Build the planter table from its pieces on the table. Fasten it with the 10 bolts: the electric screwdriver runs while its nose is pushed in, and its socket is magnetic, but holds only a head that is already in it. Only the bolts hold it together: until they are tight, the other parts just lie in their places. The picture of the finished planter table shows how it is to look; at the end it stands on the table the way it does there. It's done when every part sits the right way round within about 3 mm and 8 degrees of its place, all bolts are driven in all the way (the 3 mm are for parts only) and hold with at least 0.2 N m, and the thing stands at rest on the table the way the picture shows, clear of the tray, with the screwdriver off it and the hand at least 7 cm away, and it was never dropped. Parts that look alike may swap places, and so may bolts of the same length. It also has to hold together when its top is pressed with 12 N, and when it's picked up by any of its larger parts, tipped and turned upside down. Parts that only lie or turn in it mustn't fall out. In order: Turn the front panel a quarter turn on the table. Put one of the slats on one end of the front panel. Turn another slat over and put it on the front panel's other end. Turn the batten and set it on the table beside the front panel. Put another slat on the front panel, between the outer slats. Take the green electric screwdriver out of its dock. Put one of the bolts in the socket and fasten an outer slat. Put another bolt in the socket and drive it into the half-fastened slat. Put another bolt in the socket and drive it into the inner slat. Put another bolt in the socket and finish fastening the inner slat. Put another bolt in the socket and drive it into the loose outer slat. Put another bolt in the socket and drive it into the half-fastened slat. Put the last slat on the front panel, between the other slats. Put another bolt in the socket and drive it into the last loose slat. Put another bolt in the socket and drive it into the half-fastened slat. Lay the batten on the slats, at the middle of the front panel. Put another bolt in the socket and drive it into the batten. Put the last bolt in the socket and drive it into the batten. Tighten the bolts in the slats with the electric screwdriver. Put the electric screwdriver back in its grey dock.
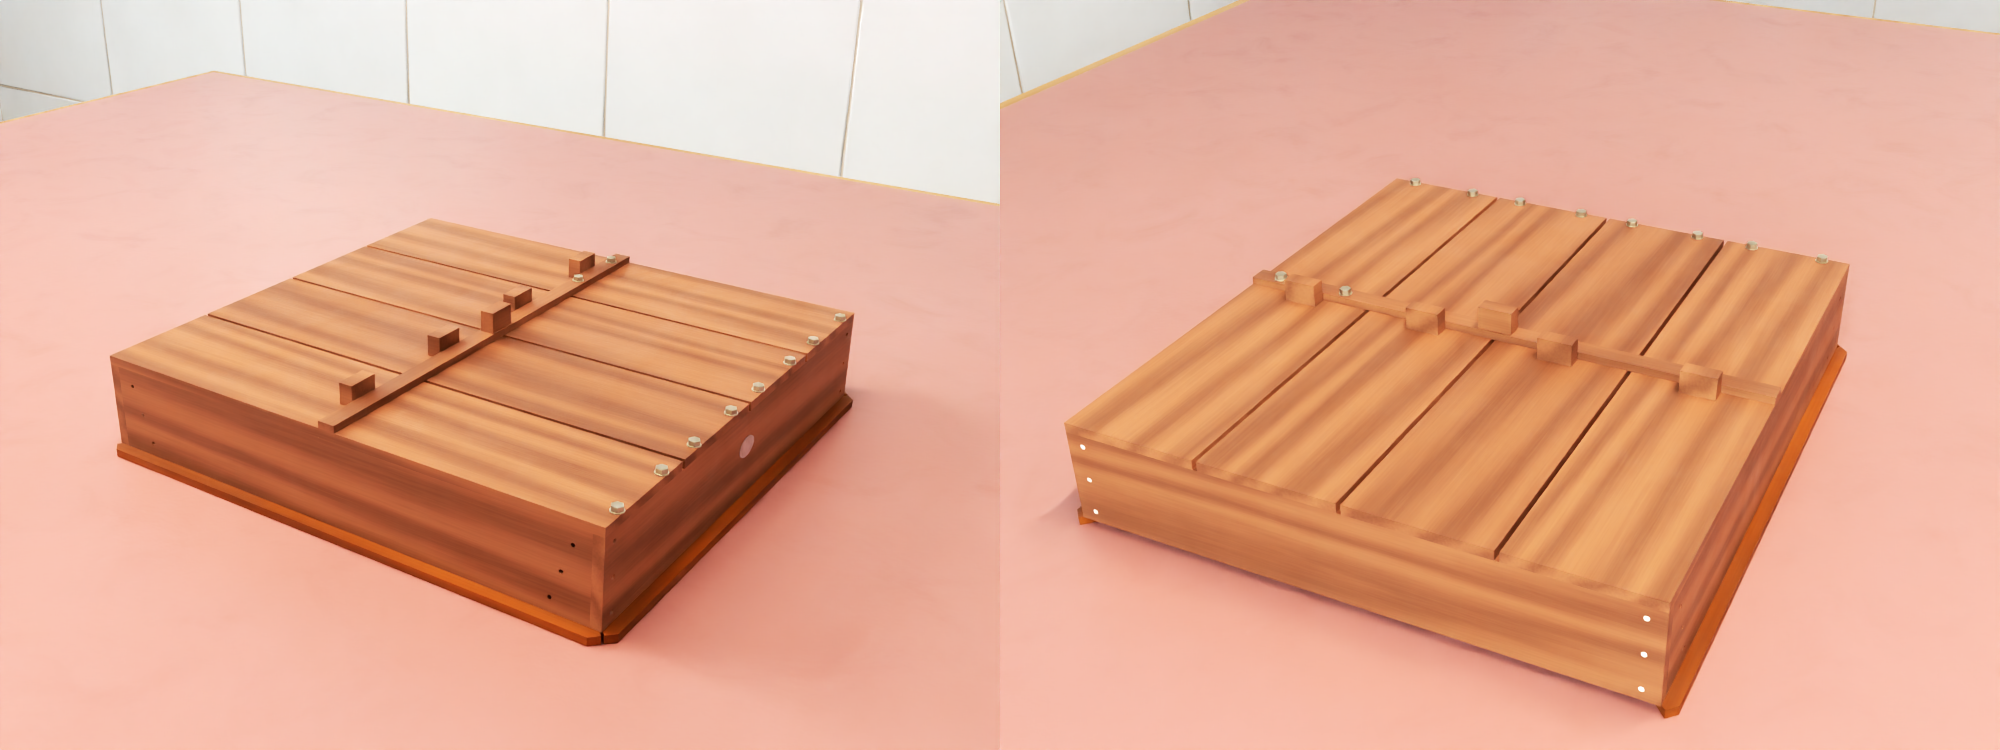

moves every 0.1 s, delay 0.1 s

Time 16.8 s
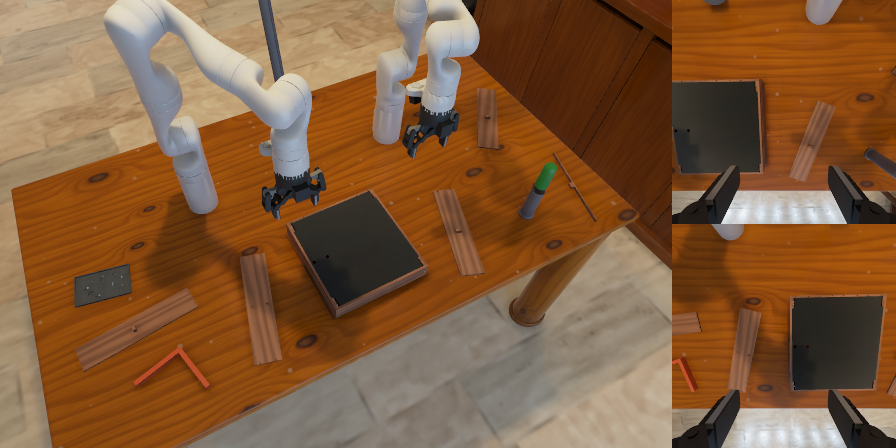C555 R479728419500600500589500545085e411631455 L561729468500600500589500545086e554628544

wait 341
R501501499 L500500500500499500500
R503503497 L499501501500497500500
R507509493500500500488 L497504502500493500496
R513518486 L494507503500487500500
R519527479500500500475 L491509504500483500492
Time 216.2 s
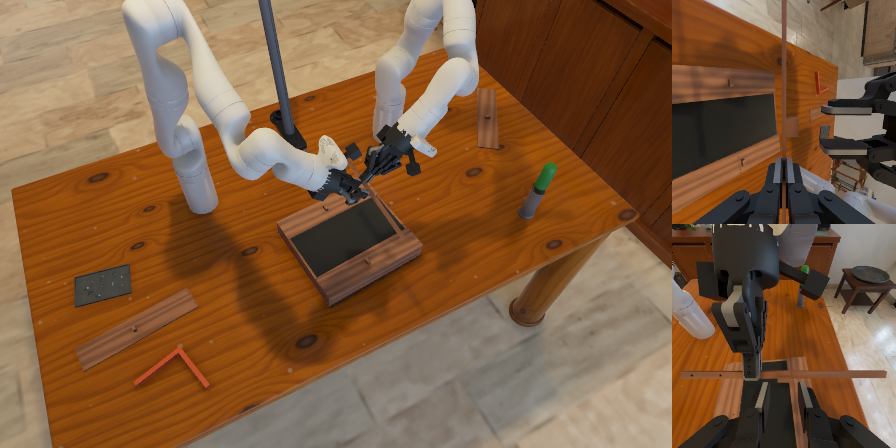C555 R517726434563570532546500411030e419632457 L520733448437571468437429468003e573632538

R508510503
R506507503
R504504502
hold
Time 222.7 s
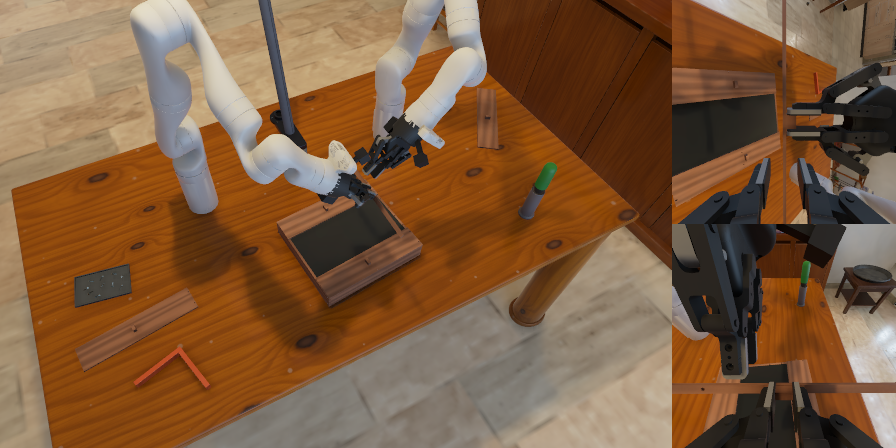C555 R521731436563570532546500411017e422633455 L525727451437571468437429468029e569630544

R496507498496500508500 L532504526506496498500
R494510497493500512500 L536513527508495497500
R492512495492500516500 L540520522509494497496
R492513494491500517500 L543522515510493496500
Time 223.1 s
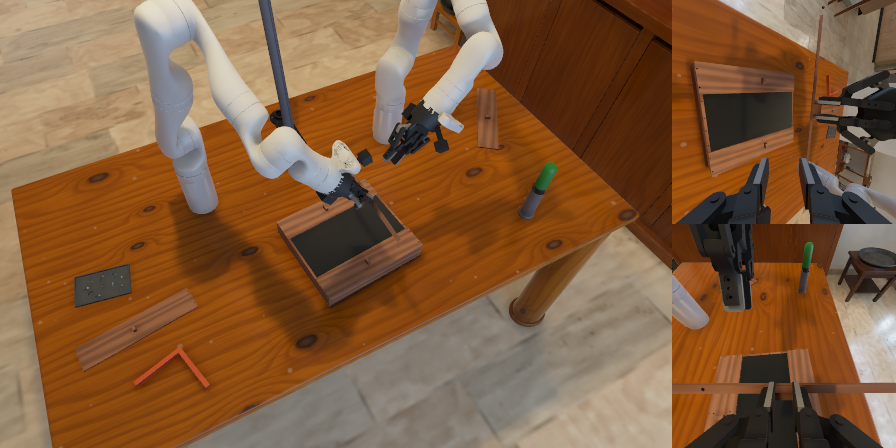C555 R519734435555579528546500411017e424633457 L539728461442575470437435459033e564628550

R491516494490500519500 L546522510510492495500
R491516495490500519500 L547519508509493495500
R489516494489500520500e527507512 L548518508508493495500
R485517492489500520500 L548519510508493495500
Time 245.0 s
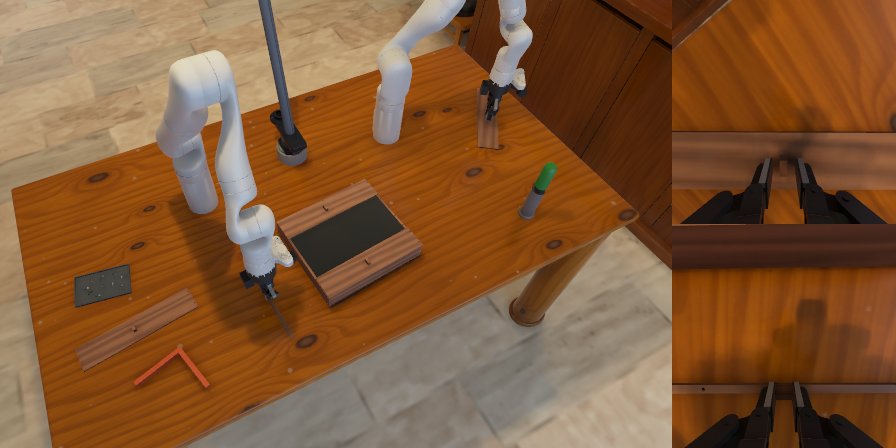C555 R456798403500600500552500415017e440648434 L638798578500600500484500401025e606646571

hold
hold
L501500500500500500475
hold
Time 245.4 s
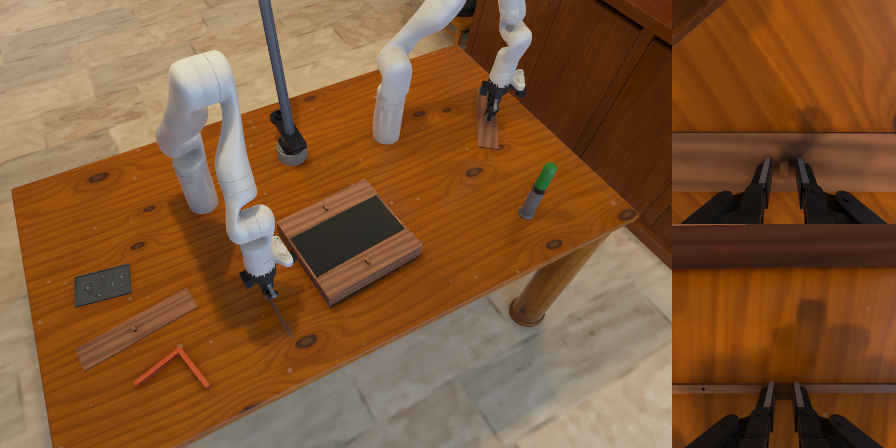C555 R456798403500600500552500415017e440648434 L638798578500600500484500401025e606646571

hold
hold
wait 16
L500498500
L500494500
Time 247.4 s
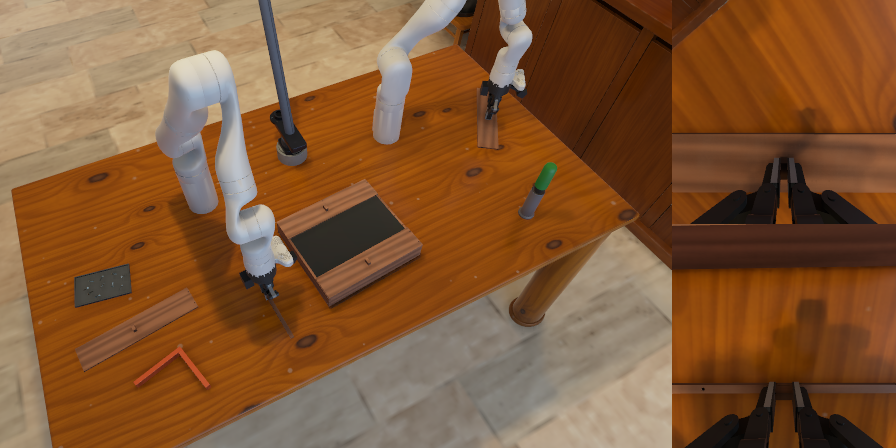C555 R456798403500600500552500415017e440648434 L638798578500600500484500401007e606646571

L500484500
R500500500500500500514 L500473500
R500500500500500500506 L501464500
R500499499500500500512 L500462499
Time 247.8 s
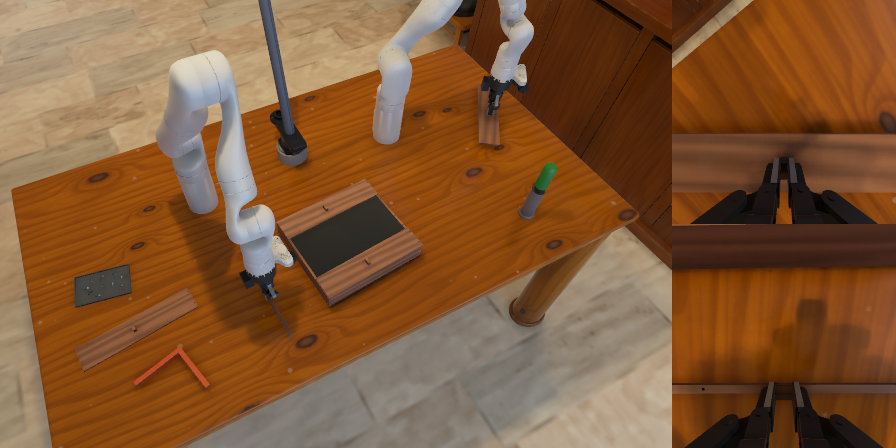C555 R456798403500600500552500415017e440648434 L638791578500600500484500401007e601642570

R500495499 L498463496500501500500
R500489499500500500503 L495467489500502500500
R499480500500501500500 L490478476500503501500
R496473500500502500500 L487489464500505501500
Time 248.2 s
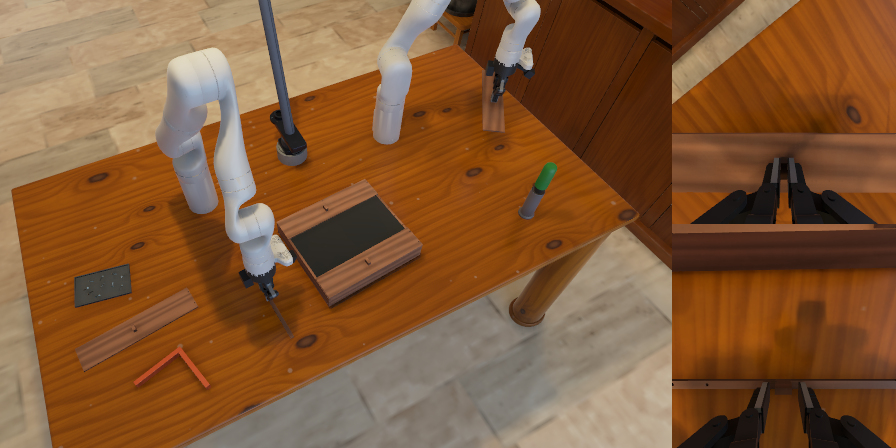C555 R455796402500600500552500415030e439647435 L637775576501600500483500401007e587635566

R486473499500507500500 L486497455500506500500
R473478498500513500496 L489499450500506500500
R459485496500519500500 L490500447500506501500
R451491494500523500495 L492500446500506500500
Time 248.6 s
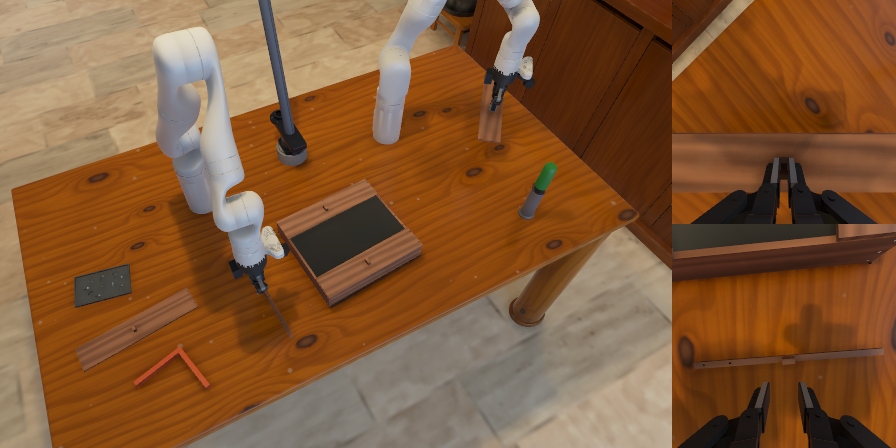C555 R449785402500600500543500410029e431640442 L632773557500600500475500403007e581632559

R447495490501525500500e483495499 L491500447500506500500
R448495486500525500497 L488501448500506500500
R448495486500524501500 L485501449499506500500
R448495488500523501500 L481500451499505500500
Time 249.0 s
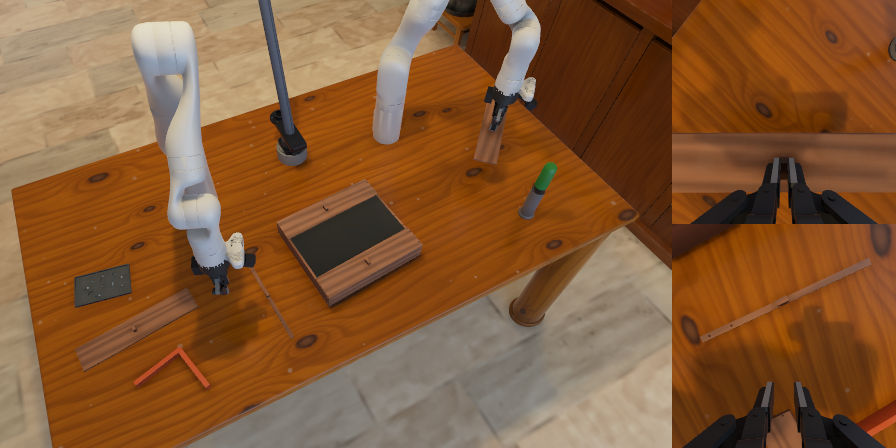C555 R427782398501600500508500400022e423637443 L627773534500600500467500406007e580632551

R448494490500522500500 L478499452500505500500e495500486
R447495493500521500496 L475500453500506500500
R447496497500520500500 L472500455500506500500
R449496500500520500500 L468500457499505500500
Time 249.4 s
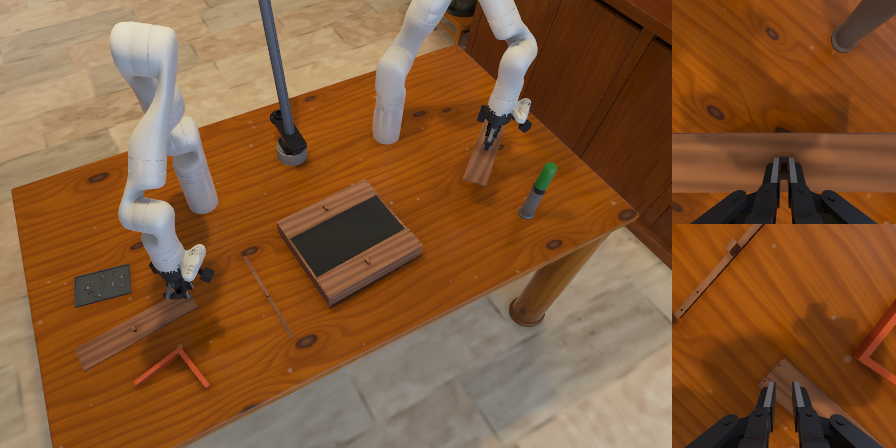C555 R404779394500600500474500403018e414637440 L618773513500600500459500409007e578632544

R448496503500520501500 L465500459499505500500
R448496506500520501497 L463500461500506500500
R448495510500520500500 L460499463500506500500
R449493512500521500497e485500497 L458500466500506500500
